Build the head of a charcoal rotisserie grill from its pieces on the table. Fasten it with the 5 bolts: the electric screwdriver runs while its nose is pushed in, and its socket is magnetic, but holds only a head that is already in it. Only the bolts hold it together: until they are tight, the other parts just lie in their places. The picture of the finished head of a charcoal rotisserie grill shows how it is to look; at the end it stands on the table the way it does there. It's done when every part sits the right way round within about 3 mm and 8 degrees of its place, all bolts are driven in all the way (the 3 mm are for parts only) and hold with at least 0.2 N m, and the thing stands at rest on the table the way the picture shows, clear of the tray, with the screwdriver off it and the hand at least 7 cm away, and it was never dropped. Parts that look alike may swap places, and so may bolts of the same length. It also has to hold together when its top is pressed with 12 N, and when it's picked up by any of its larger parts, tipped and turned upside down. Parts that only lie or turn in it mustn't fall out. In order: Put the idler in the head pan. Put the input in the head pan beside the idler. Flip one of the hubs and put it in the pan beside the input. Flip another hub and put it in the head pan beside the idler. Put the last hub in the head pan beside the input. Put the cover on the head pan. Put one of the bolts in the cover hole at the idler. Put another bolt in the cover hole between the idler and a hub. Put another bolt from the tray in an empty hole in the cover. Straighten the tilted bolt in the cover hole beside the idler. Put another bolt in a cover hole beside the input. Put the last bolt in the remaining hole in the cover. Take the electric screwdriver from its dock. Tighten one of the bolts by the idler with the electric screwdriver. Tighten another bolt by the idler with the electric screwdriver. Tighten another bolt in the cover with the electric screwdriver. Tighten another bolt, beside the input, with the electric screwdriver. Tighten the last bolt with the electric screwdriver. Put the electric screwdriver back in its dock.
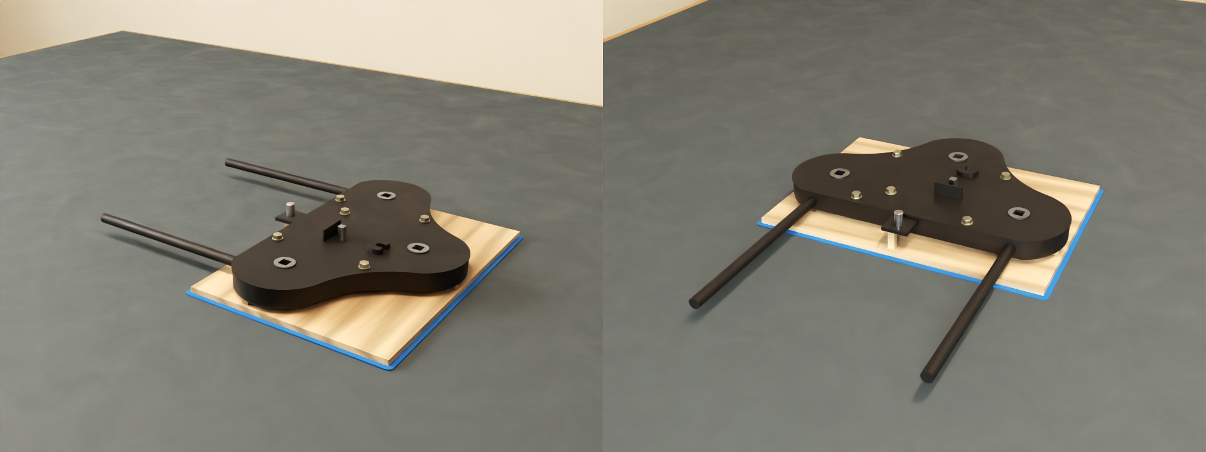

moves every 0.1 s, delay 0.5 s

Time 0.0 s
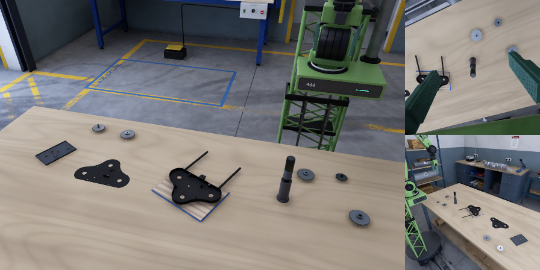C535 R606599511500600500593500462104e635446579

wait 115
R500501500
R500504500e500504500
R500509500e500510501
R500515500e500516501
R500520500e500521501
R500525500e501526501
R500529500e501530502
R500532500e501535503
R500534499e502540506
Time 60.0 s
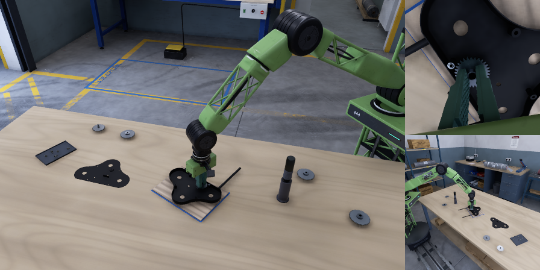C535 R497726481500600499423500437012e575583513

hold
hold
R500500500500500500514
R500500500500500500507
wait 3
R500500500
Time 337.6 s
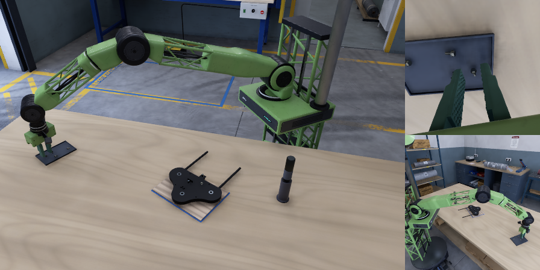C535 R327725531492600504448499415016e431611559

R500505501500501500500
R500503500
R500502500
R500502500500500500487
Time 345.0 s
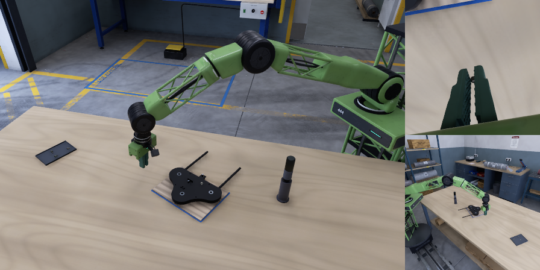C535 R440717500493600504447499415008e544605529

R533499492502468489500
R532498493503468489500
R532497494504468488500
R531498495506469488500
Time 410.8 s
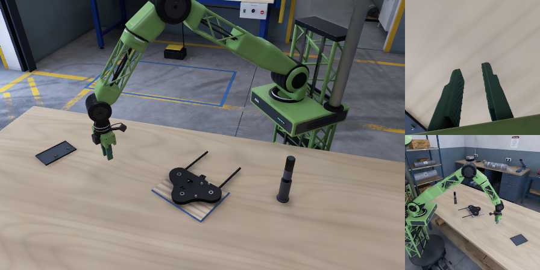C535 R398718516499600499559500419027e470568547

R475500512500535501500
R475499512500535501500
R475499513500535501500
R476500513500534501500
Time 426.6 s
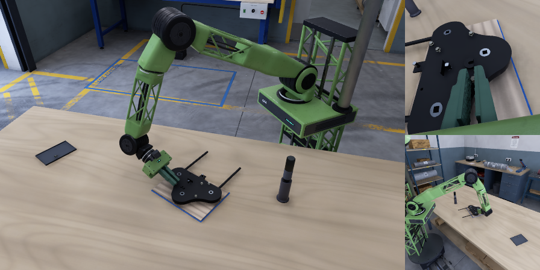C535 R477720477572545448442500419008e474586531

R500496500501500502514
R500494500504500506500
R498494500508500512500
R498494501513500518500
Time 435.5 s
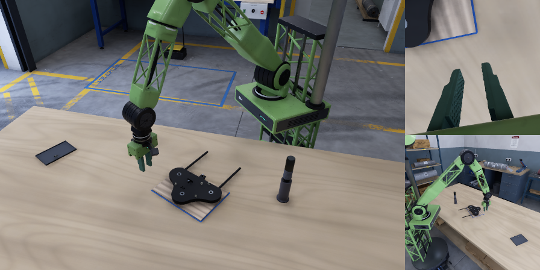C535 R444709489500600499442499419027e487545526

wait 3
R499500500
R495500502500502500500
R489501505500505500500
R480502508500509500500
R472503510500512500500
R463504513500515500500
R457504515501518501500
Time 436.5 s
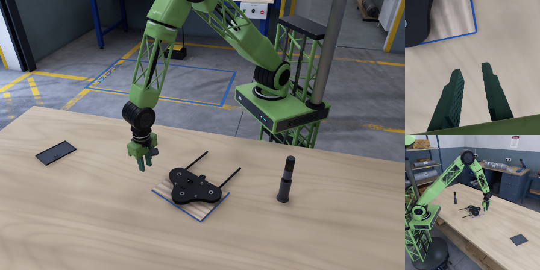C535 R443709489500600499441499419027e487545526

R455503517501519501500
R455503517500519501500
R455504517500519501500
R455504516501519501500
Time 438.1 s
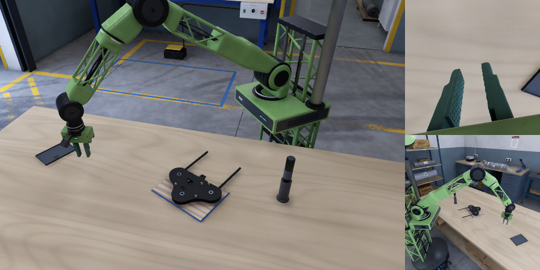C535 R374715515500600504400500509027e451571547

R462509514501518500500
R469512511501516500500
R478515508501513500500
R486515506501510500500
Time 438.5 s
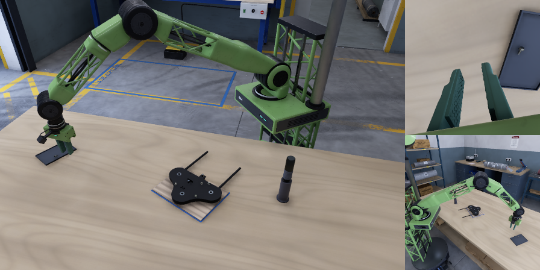C535 R354717523502600505407500537027e440584552

R493511502501506500500
R497506500500503501500
hold
R500500500500500500500
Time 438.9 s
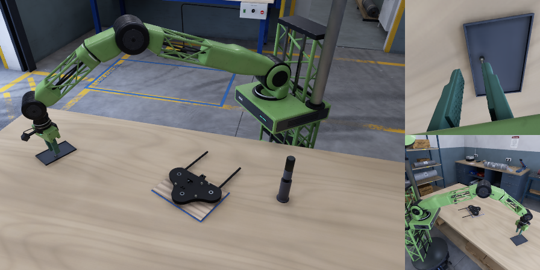C535 R339721529505600506420500560027e431599557

R500501500
hold
hold
hold
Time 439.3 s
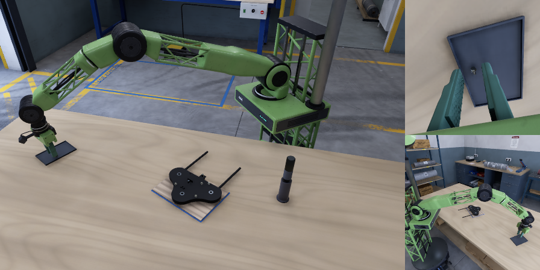C535 R336725530505600506425500566027e428606558

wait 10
R500502500500500500486
R500504499
R500507499500501500500
R500510500
R500511500500501500500
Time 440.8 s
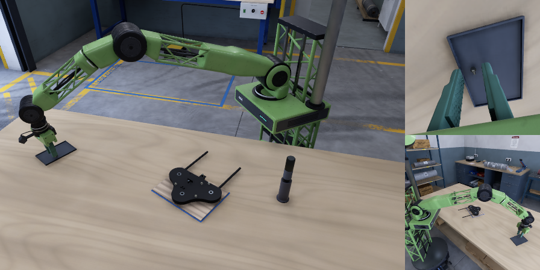C535 R336725530505600506425500566027e428607558

R500508500
R500504500
R500503500
hold
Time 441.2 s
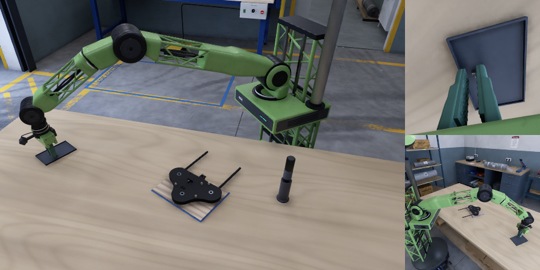C535 R336728530505600506426500567013e427609557

hold
R500502500500500500493
R500502500500500500493
R500501500500500500493
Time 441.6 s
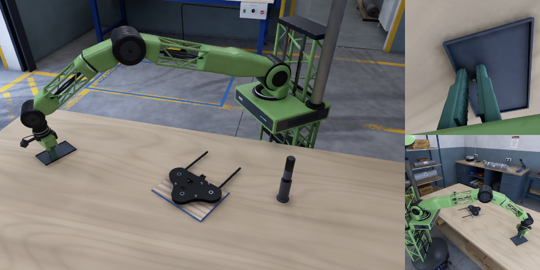C535 R336731530505600506426500567013e427610557

R500498500
R500501500
hold
hold
hold
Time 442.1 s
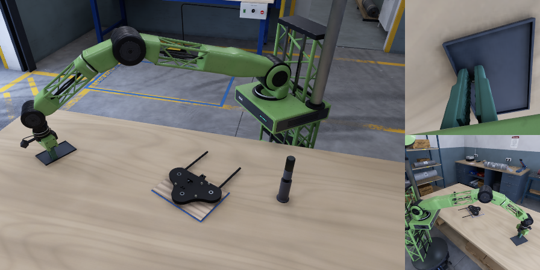C535 R336731530505600506426500567009e427610557

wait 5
R499500500
R499499500
R498499501
R497499501
R497500501
R498501500
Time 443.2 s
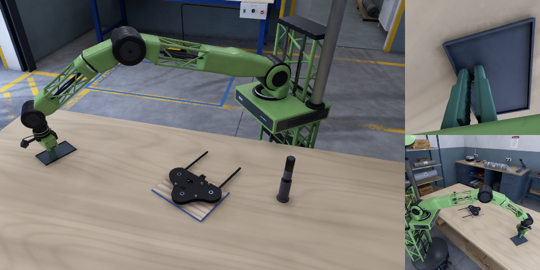C535 R336731530505600506426500567008e427610557

hold
hold
hold
hold
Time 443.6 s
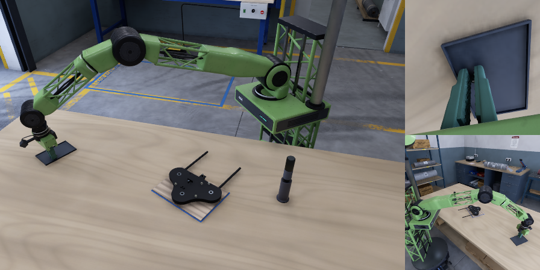C535 R335731530505600506426500567008e426611557

hold
R500500500500500500505
hold
hold
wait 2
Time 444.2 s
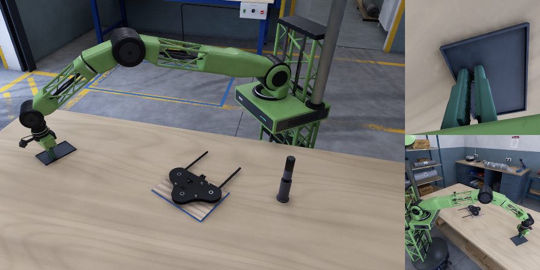C535 R334731530505600506426500567008e426612557

R500499500
R500496500500500500514
R500492500
R500488500
R501488500
R500491501
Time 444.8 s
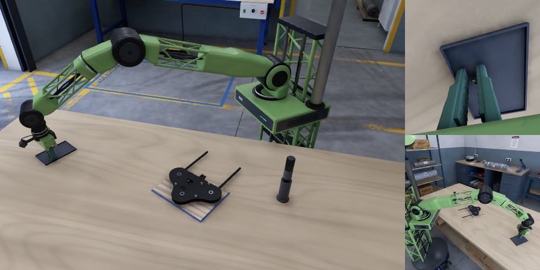C535 R334731530505600506426500567013e426612557

hold
R500499500
hold
hold
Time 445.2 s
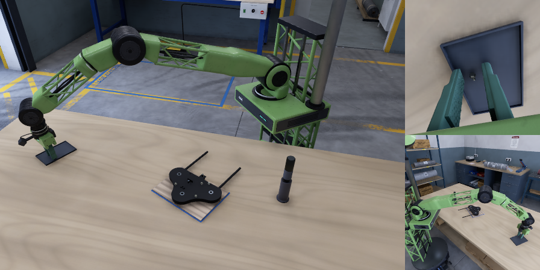C535 R334727530505600506426500567027e427609558

hold
hold
hold
hold
hold
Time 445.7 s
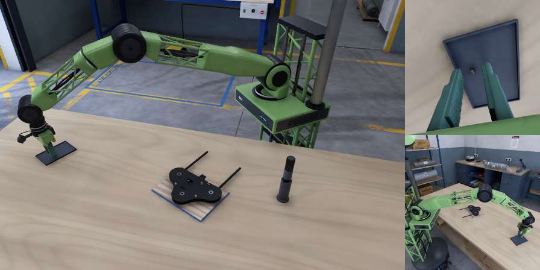C535 R334725530505600506426500567027e427608558

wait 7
R500501500500500500486
R500504500
R500507499
R501510499500499500500
R501510499
R500508500
R500505500
R500503500
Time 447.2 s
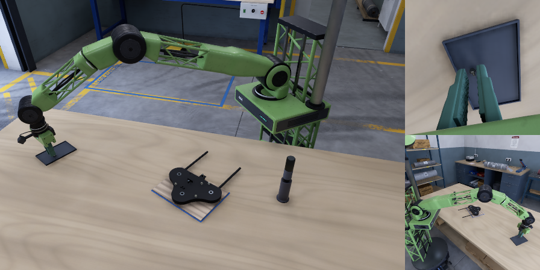C535 R334726530505600506426500567013e427608558

R500502499
hold
R500501500500500500487
R500499500
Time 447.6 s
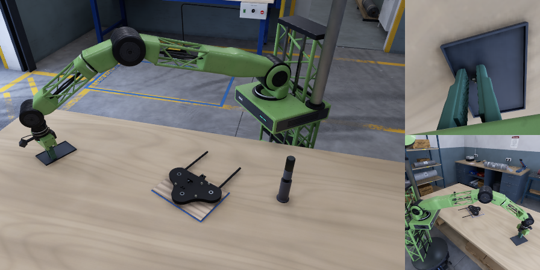C535 R335730530505600506425500567013e426611557

hold
R500501500
hold
hold
R500501500
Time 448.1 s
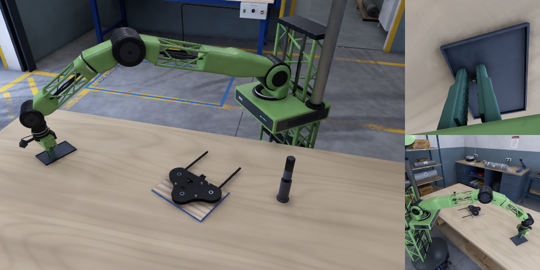C535 R335731530505600506425500567013e426611557

hold
hold
hold
hold
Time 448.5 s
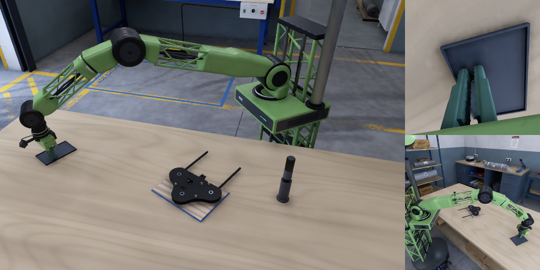C535 R335731530505600506425500567008e426611557

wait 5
R500499500
R500496500
R500489500
R500482500
R500477500
R500476500
R500481500
R500487500
R500492500
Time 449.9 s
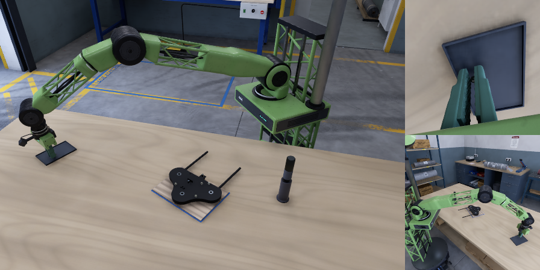C535 R335728530505600506425500567008e427610557

hold
hold
hold
hold
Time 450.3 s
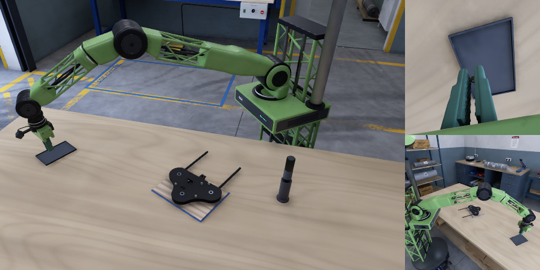C535 R335719530505600506425500567008e429604558

hold
B497502500
B488509500
B477519500
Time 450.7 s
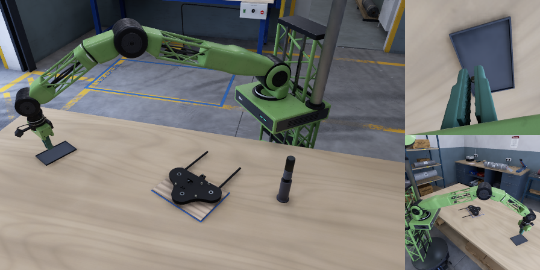C535 R335717530505600506425500567008e429603558

B467528500
B461532500
B462532500
B468527500
B479517500
B492507500
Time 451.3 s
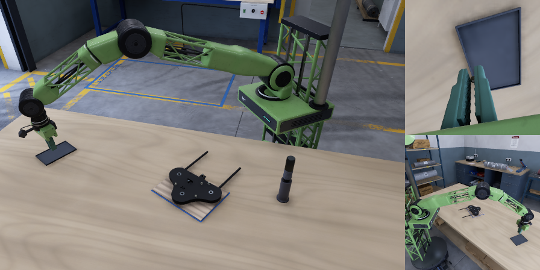C535 R341717528506600506426500567008e435603557

hold
R499501500
hold
hold
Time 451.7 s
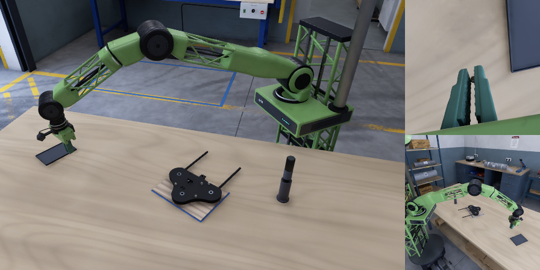C535 R363717522505600506425499567008e458603550

hold
hold
hold
hold
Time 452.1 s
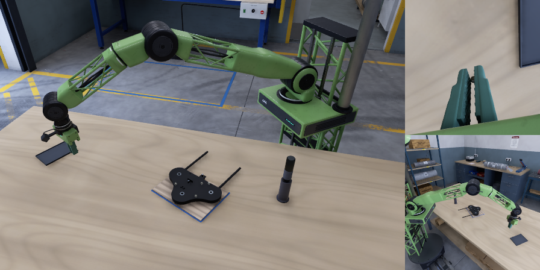C535 R364717522505600506425500567008e458603550

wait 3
R502500499500499500500
R507500498499498500500
R515499497499495501500
R523499496498492502500
R533498493497488502500
R541499491495485502500
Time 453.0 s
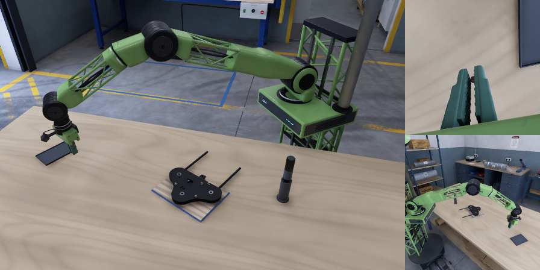C535 R364717521505600506425500567008e458603550

R546499489494484503500
R548498489492483503500
R550498488491483503500
R551498487490483503500
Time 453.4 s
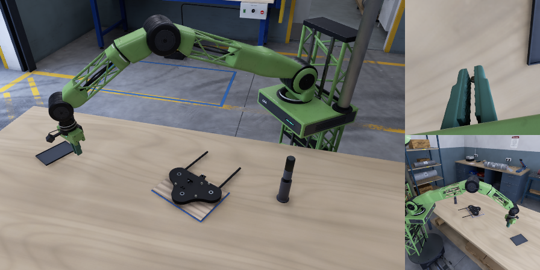C535 R372717520503600504419500559008e464591549

R549499487489483502500
R544499489489485501500
R541499490490487500500
R539498489490487500500
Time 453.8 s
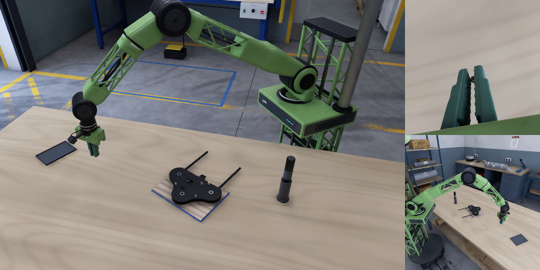C535 R389717516498600496408500540008e471577548

R538499490489487500500
R538499490489487499500
R539498490489487498500
R540497489488487497500
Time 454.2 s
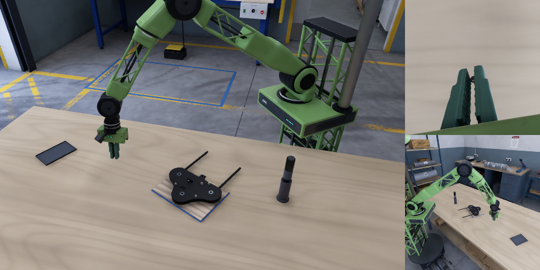C535 R411717510496598480401499516008e480564549

R543496489486486497500
R547496488485484496500
R551496487484483495500
R554495486483483493500
